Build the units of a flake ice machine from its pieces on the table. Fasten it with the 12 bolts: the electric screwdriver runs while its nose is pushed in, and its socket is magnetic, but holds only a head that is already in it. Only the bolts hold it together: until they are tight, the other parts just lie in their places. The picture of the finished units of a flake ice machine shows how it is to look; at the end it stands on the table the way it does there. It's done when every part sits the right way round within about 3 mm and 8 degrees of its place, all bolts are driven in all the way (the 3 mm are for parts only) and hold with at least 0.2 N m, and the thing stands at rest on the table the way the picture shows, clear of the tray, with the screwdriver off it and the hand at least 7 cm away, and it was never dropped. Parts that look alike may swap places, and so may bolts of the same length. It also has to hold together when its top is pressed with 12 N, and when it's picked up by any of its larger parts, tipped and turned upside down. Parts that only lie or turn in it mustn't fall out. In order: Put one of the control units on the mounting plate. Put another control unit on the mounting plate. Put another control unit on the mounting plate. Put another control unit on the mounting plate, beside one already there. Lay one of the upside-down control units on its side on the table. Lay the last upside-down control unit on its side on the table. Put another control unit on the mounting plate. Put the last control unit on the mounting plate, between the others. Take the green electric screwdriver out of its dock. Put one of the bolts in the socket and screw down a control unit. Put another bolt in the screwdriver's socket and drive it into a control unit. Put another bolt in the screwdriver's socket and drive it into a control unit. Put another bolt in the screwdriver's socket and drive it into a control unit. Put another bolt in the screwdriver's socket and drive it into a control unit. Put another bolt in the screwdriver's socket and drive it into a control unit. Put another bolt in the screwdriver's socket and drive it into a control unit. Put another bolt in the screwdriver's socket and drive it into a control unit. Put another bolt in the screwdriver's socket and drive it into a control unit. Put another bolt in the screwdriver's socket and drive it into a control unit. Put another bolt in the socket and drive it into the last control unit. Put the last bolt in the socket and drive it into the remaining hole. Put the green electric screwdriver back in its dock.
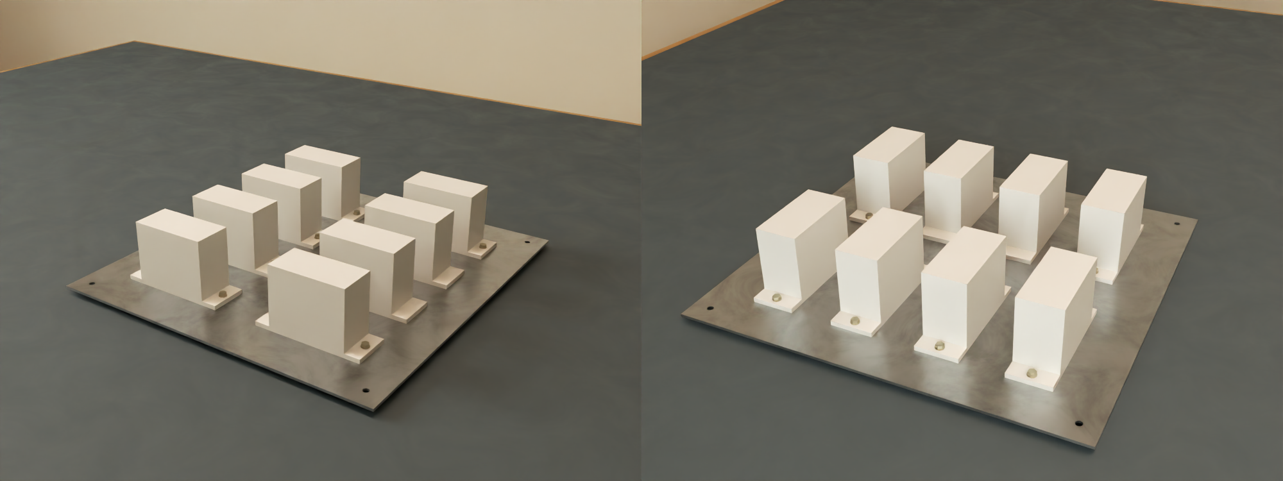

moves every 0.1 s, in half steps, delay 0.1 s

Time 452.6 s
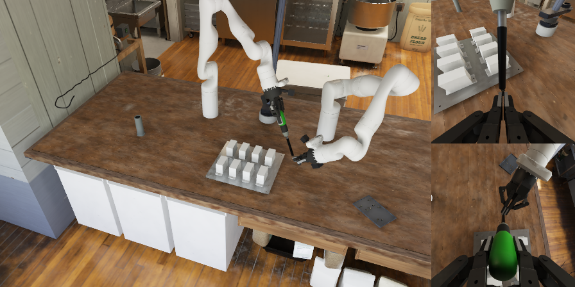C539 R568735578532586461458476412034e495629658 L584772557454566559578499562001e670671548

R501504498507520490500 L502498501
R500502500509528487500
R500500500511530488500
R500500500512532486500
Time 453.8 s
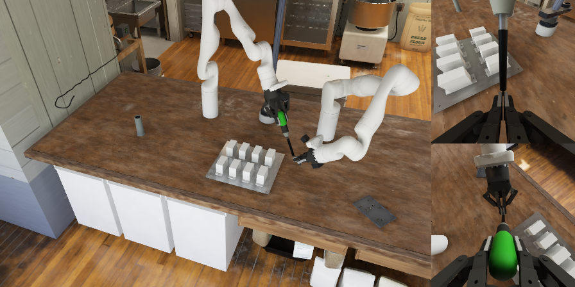C539 R569735578533586460413510451034e498628662 L584772557454566559578499562001e670671548

R499498502512532486500
R500498500512532486500
R501498498511530488500
R503500499511530488500 L501500498
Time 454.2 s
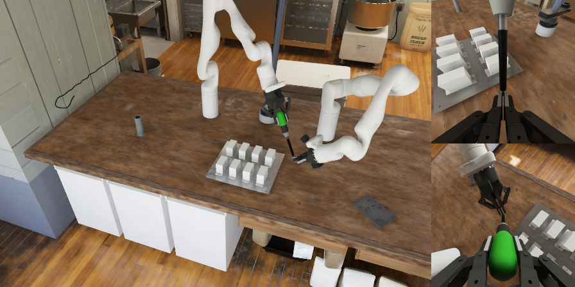C539 R569735578532586460406523474034e500628663 L584772557454566559578499562001e670671548

R500500500512530486500
R500498500512532486500
R500496500512532486500
R500498500512530486500
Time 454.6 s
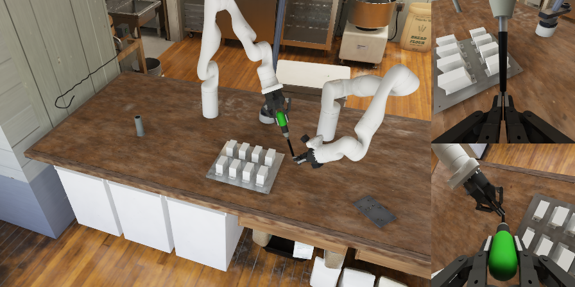C539 R570735578532586460406534498034e501628663 L584772557454566559578499562001e670671548

R500498500512530486500
R501500498512532486500
R503500499511530488500
R501500498509522491500
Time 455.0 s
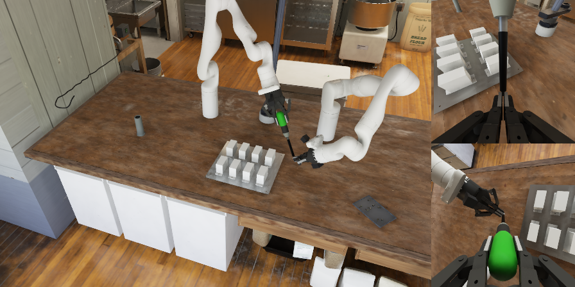C539 R570735577531586459412542522034e502628664 L585772556454566559578499562001e670671548

R500500500
hold
hold
hold
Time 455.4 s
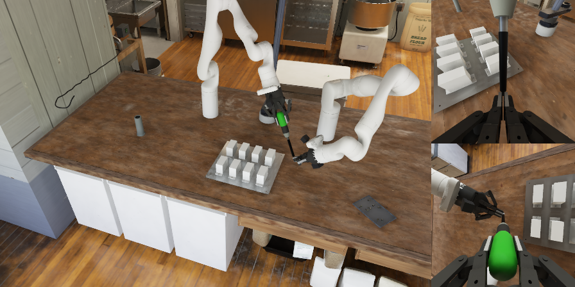C539 R570735577531586460415544529034e503628664 L585772556454566559578499562001e670671548

R500500500500500500500e492500494
hold
hold
hold
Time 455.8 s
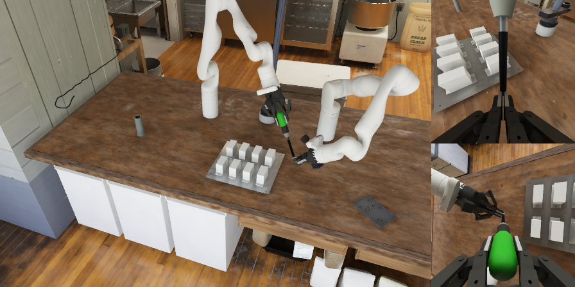C539 R570735577531586460415544529034e502628664 L585772556454566559578499562001e670671548

hold
hold
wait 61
L500500500500500500514
L500500500500500500505
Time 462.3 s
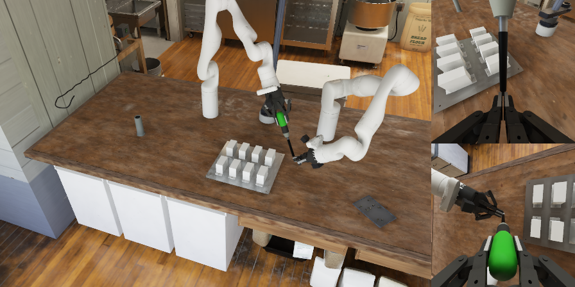C539 R570735577531586460415544529034e502628664 L585772557454566559578499562001e670671548

hold
L500500500
hold
R494488503 L507500490
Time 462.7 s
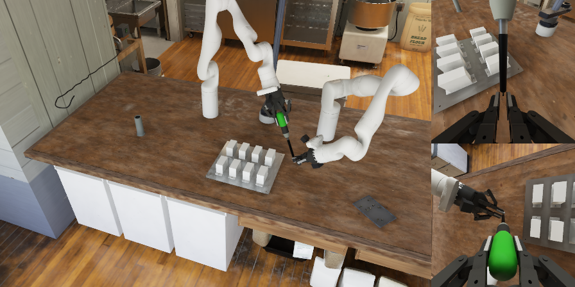C539 R570735577531586460415544529034e502628663 L584772557454566559578499562011e670671548

R485478508 L518500478
R470478505500492504500 L536502462502496496500
R456490502501482512500 L550506449505492491500
R448498495500474518500 L552508449510482481500
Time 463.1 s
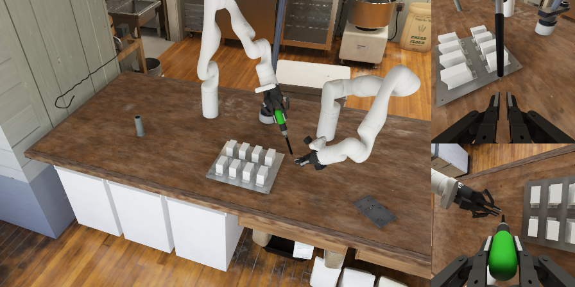C539 R566732578530587461413542525034e498627665 L589772551454566559577497564011e672672548

R455496494499466520500 L545508458517468468500
R460498495498460524500 L534506470520460458500
R460500495500458525500 L528504477521456457500
R460500495501458523500 L522502480518456458500
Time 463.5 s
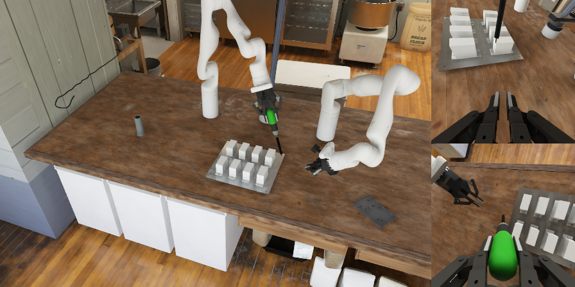C539 R556732578525591468404527502034e496627662 L598774543456570556557473578011e668669549

R462500495502456522500 L521504482517456459500
R461500497502456522500 L517502484516456461500
R459500496503456520500 L519504485516454461500
R457502495503454520500 L519504485515454463500
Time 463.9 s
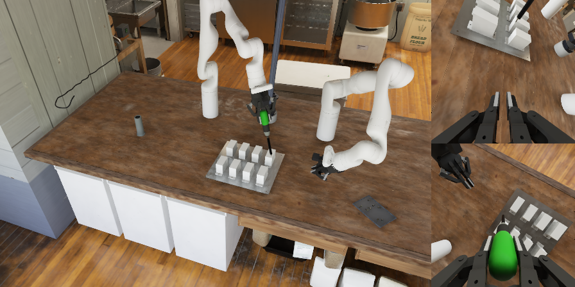C539 R548732577519595476405512471034e494629658 L602774539460575552518451585011e661663552

R457502495504454518500 L520504484514454465495
R462498495505454516500 L521504482514452465500
R462500495507454517500 L518502483512452465500
R459498496508454518500 L520504484512452465500
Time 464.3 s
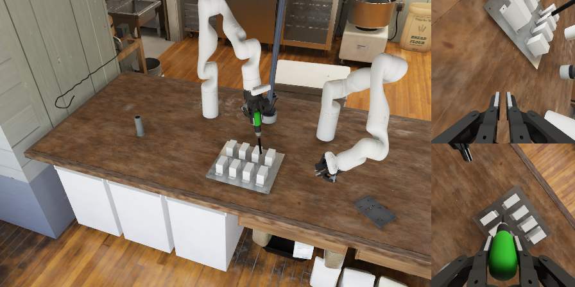C539 R538733577513598485419502441034e492631652 L606775535463580547475443578002e655658554

R459498496508452515500 L519502485512452468500
R457498495509452514500 L517502484512450468500
R457498495510454512500 L517504484510450469500
R453504495510460510500 L517504484510450469500
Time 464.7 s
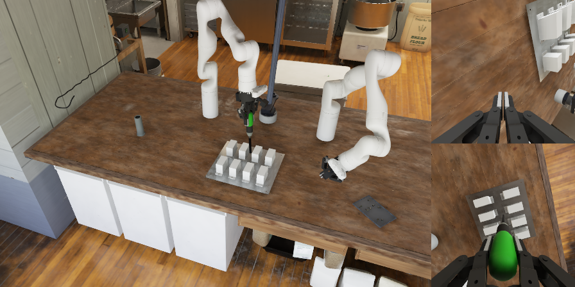C539 R529732576506600494444498417034e490633646 L610776532466584542437447557002e648655556

R449514493508468506500 L520504484510450469500
R456532493506480506500 L517502484511450472500
R479546493 L517504484508450472500
R495556497 L520504484507448474500
